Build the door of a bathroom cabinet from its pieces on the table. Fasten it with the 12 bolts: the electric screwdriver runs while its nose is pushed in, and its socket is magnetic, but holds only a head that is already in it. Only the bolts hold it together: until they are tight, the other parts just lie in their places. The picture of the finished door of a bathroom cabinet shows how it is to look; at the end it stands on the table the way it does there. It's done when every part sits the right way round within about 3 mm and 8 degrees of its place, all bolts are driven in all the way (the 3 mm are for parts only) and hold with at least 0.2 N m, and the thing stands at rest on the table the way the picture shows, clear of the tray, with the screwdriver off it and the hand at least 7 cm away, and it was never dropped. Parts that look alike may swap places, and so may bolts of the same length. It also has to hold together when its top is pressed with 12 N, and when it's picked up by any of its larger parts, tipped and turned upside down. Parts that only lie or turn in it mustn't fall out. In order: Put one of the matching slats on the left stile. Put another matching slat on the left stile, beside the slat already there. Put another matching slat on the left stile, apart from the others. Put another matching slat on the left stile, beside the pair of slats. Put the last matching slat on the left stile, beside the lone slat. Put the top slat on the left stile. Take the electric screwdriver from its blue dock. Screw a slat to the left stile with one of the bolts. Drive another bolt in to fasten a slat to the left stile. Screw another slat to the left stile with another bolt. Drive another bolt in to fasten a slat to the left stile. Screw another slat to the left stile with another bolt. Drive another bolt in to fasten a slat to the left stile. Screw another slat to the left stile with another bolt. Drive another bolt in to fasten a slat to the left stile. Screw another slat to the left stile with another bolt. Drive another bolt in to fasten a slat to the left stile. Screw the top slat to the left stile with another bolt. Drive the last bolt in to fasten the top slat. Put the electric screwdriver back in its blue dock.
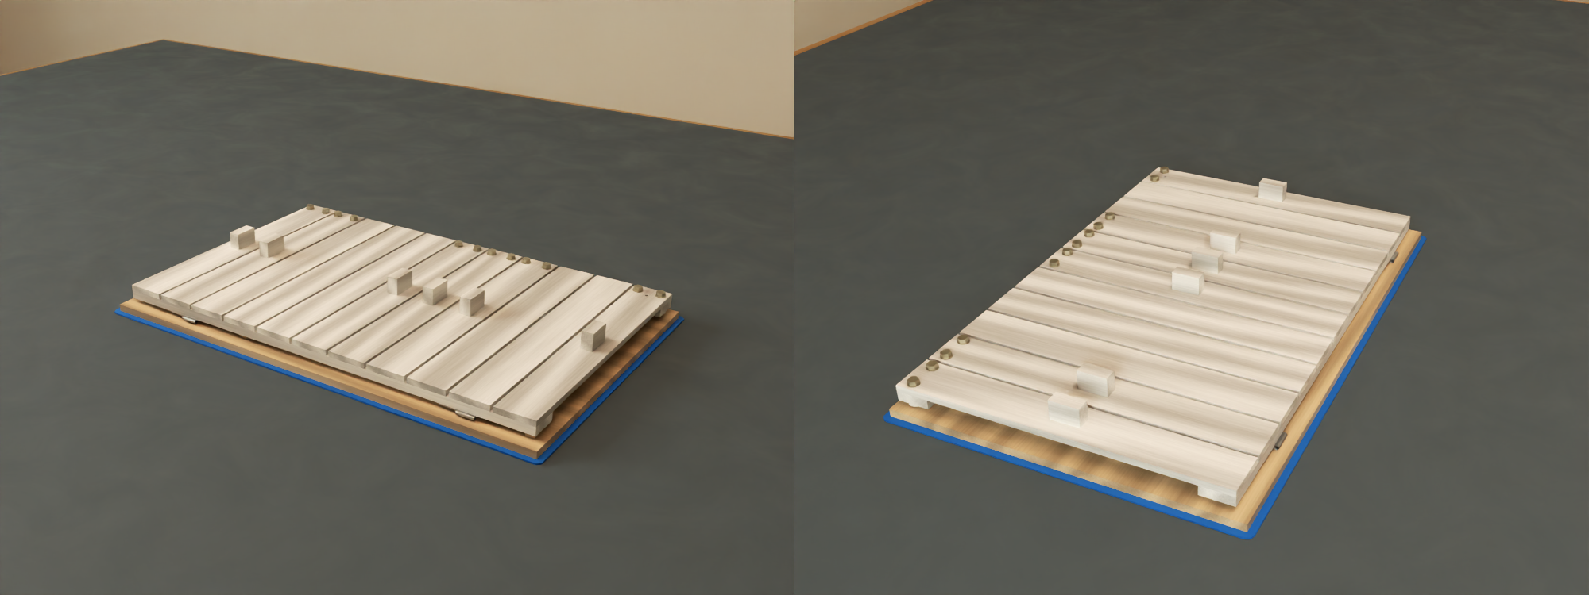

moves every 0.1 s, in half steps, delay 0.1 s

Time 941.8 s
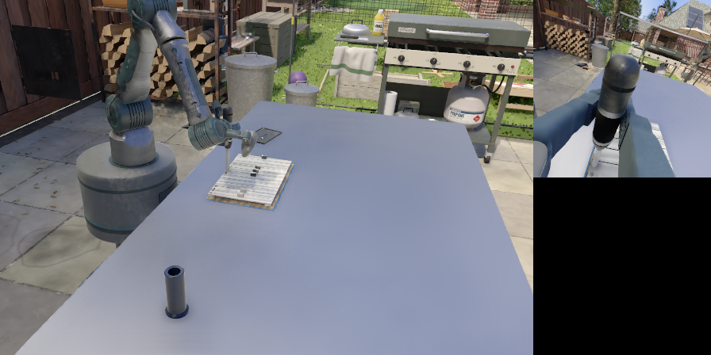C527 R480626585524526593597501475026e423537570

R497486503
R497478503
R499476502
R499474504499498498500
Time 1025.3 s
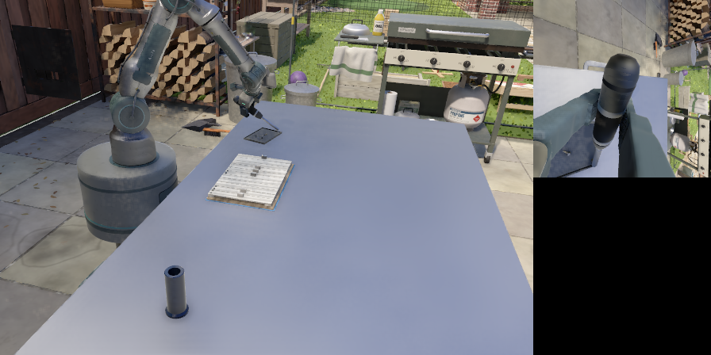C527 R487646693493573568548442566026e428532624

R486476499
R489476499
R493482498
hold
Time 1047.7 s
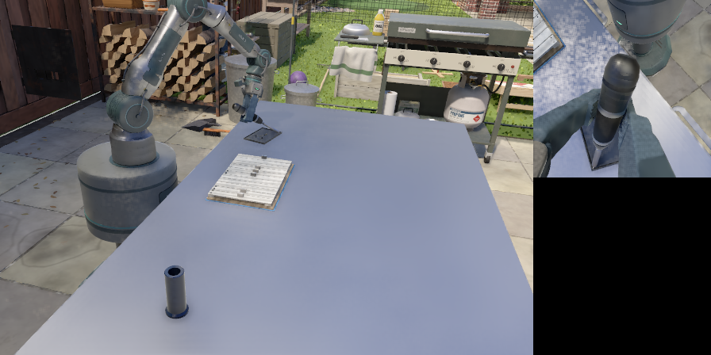C527 R483654670482590461461529587026e434541645

R500496491475484495500
R500496493475484494500
R501494491477482495500
R501494491476482496500
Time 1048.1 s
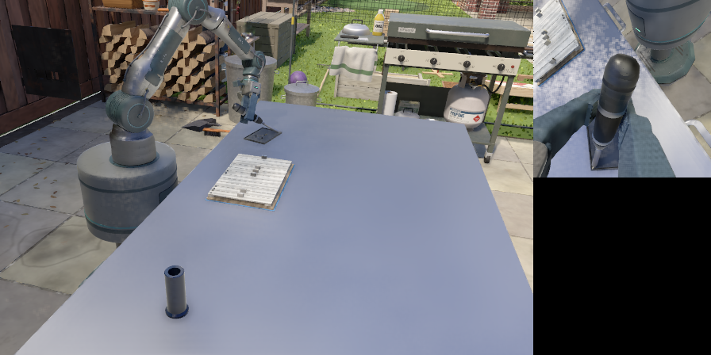C527 R483654669490583444453546576026e434544651

R503494490476482495500
R502496491475482493500
R502494491476482495500
R504494490474482495500
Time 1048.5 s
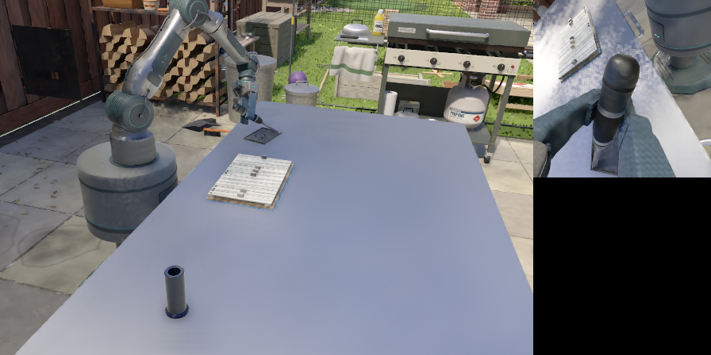C527 R484653667501571430447560560026e433547656

R503492492482486496500
R500492494
R500492497
R502492499
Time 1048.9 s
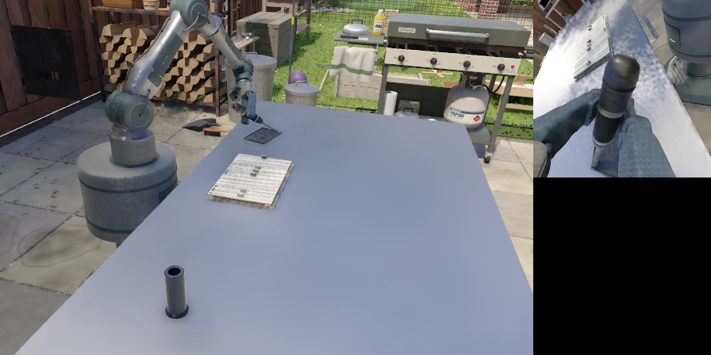C527 R485652666508564423445567550026e433549660

R500492500
R500490500500500500500
R500490500
R500490500
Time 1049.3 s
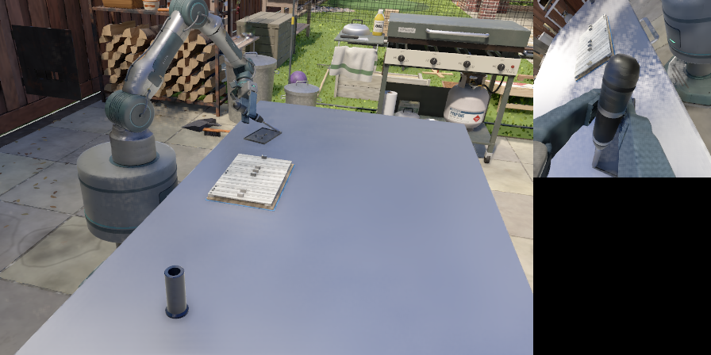C527 R485651666508564423444566550026e433549660

R497490500
R493488498
R487486498
R486482496
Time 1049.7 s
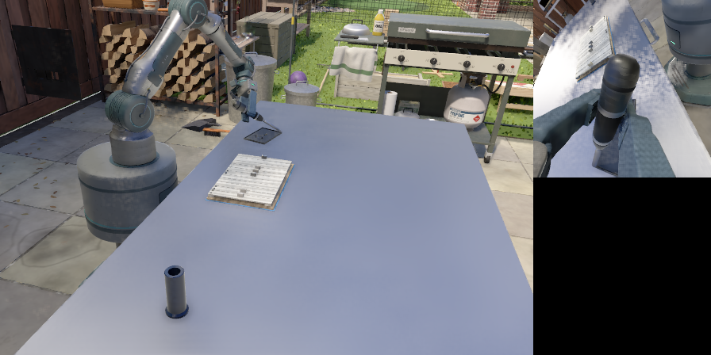C527 R485650666508564423444567550026e432548659

R486478496
R487474498
R492478499
hold
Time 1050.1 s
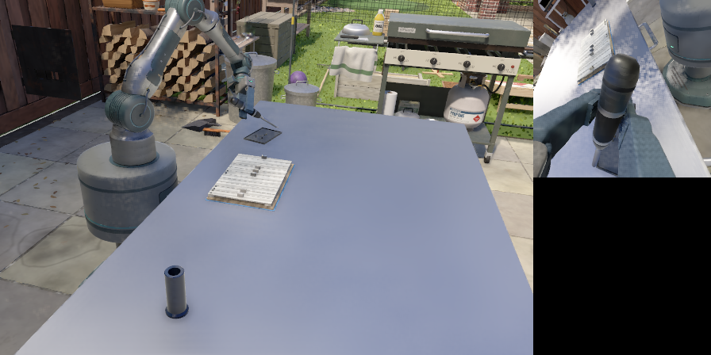C527 R483646665508564423444566550026e430546658

hold
hold
hold
hold
hold
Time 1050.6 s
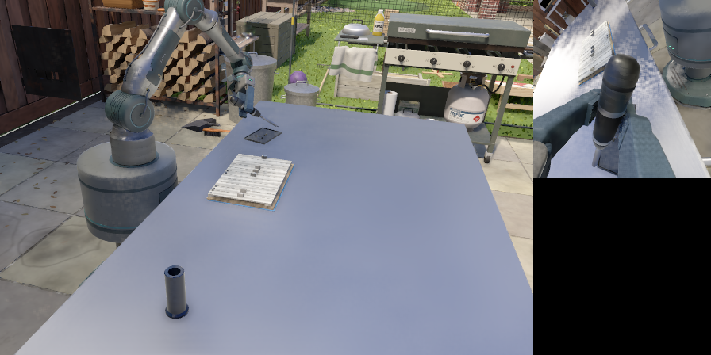C527 R483645665508564423444567550026e429545657

hold
hold
hold
hold
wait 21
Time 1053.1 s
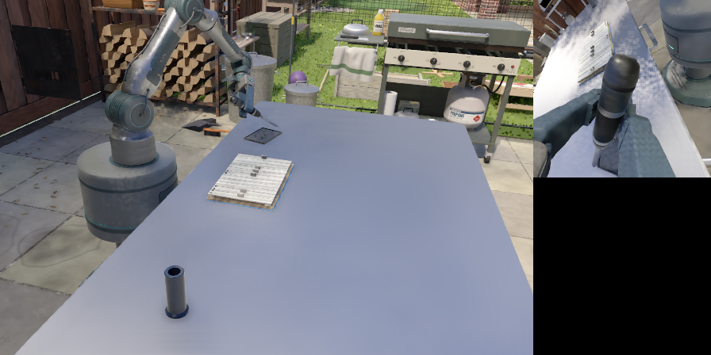C527 R483645665508564423444567550026e429545657

hold
hold
hold
hold
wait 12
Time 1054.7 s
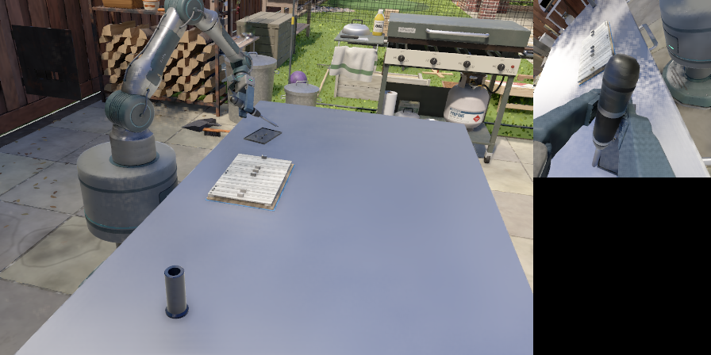C527 R483645665508564423444567550026e429545657

hold
hold
hold
hold
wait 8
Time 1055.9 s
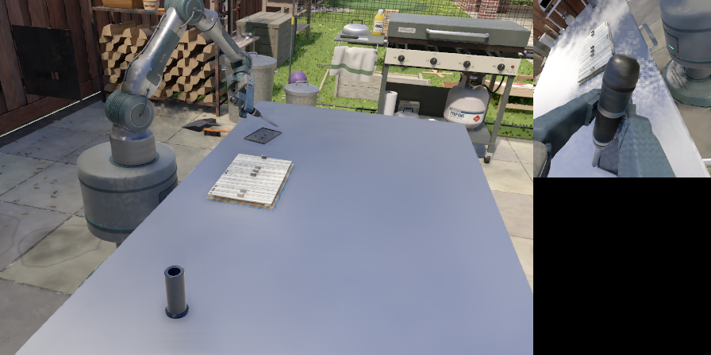C527 R483645665508564423444567550026e429545657

hold
hold
hold
hold
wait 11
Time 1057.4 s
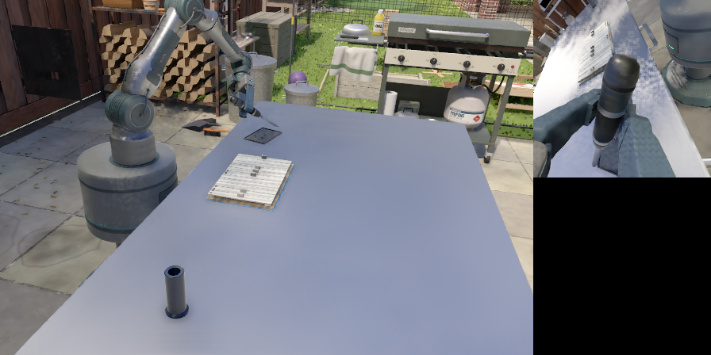C527 R483645665508564423444567550026e429545657

hold
hold
hold
hold
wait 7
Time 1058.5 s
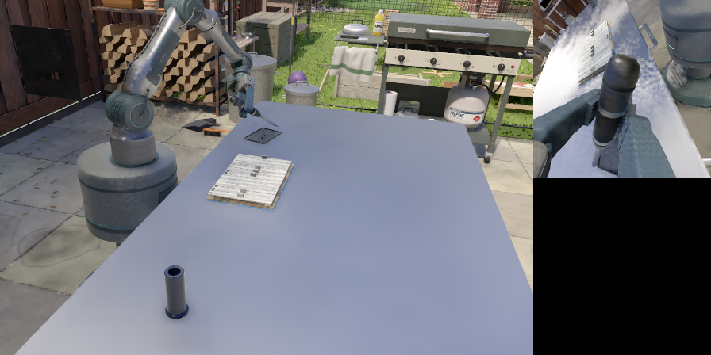C527 R483645665508564423444567550026e429545657

hold
hold
hold
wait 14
R497492497
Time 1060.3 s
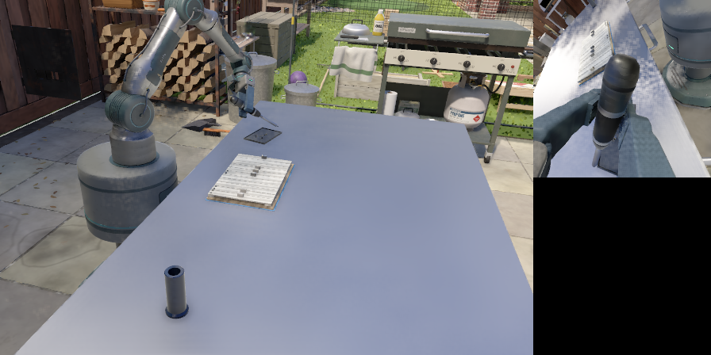C527 R483645665508564423444567550026e429545657

R498482494500500503500
R497468484499498508500
R493456461496496517500
R486450435493496522500
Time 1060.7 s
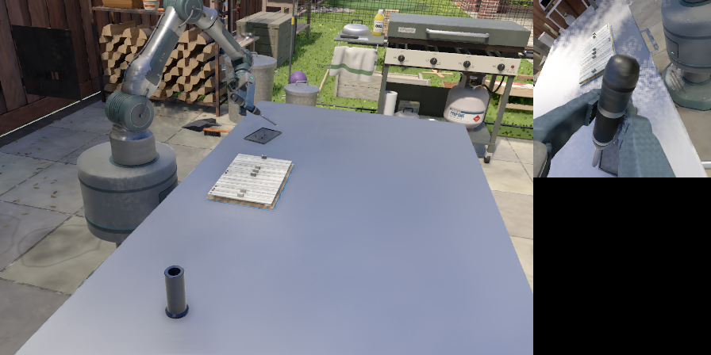C527 R482642663506564423441564549026e429544656

R483452415492496525500
R480456407493496526500
R476458401492496528500
R474460400491496525500
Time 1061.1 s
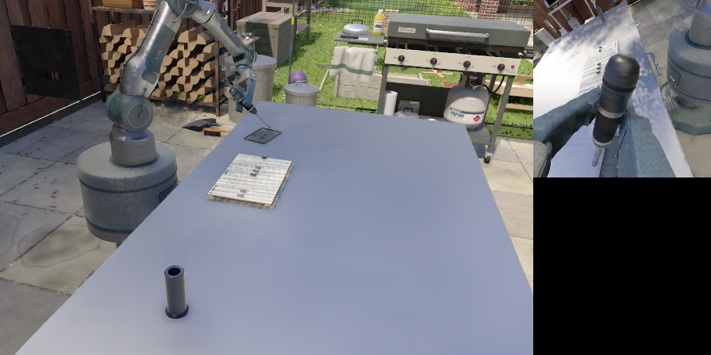C527 R479633646497560420428554544026e426538646

R477462399490496523500
R478464397491496524500
R478466395492496523500
R478470396492496523500
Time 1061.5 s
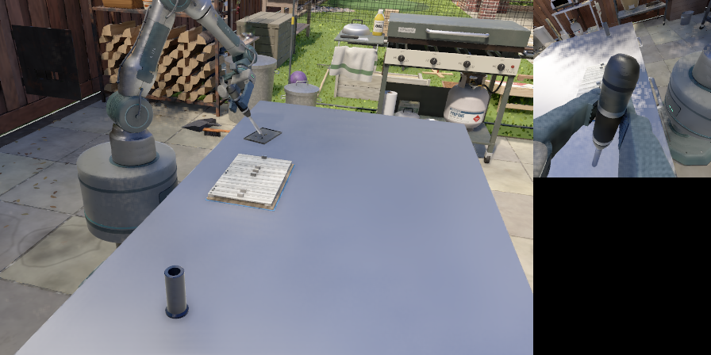C527 R475626625489554417418542539026e423532635

R480474400490496521500
R483478404491496523500
R482482405491494523500
R481484402491494524500
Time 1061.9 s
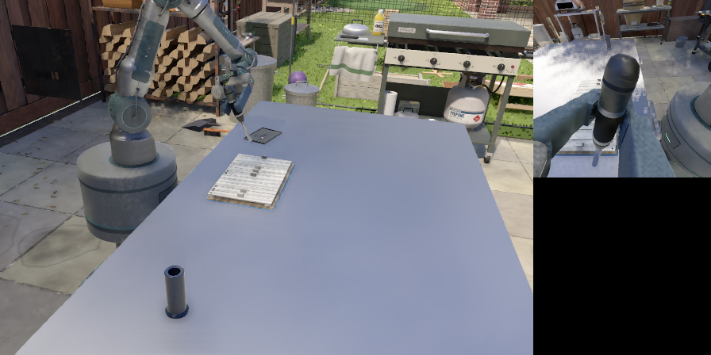C527 R471621604482548414411530535026e420529626

R483486402489494525500
R485488404488496524500
R490492409488494526500
R496498420490494527500
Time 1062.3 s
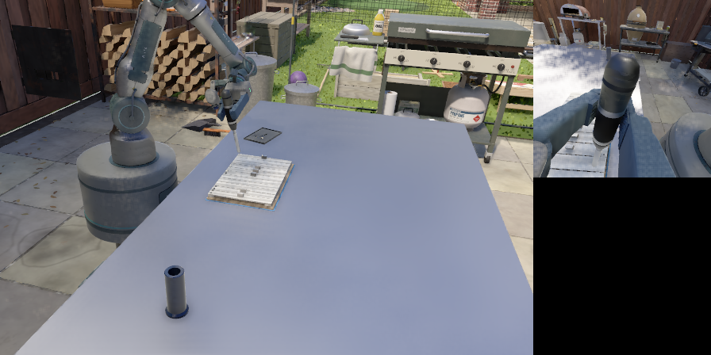C527 R468619584478538410406516530026e419528620

R503504440490494524500
R505508462490496519500
R504510482494496513500
R500510494
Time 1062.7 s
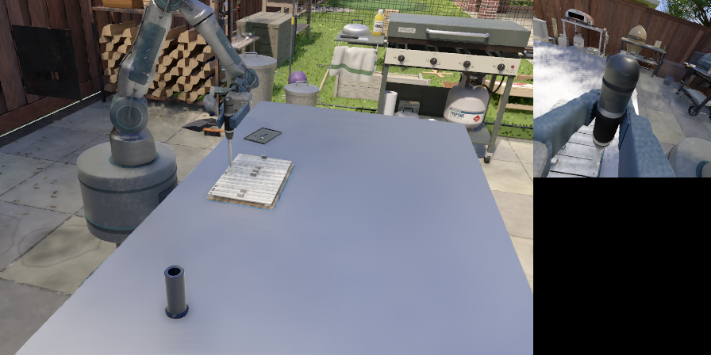C527 R468621573475528407404502526026e425530618

hold
R498500499500500500500
hold
hold
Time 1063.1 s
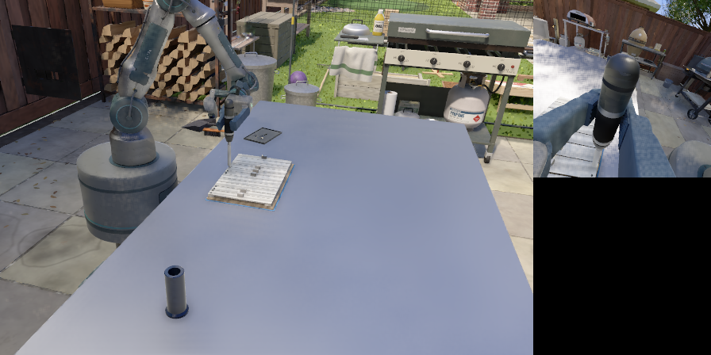C527 R469622573475527407403500526026e427531618

hold
R498496501
hold
hold
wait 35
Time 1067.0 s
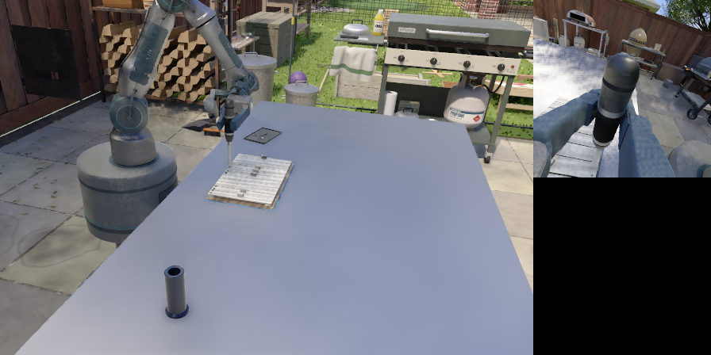C527 R469622573475527407403500526026e427531618

hold
hold
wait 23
R498498499
R497500497
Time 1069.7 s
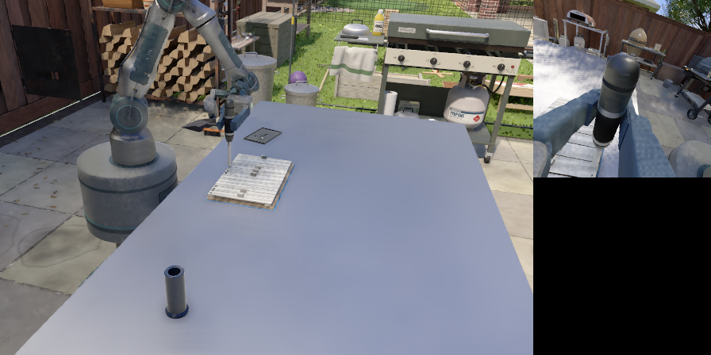C527 R469622573475527407403500526026e427531618

hold
hold
hold
hold
hold
hold
R498498499
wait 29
R496502499
R496506499
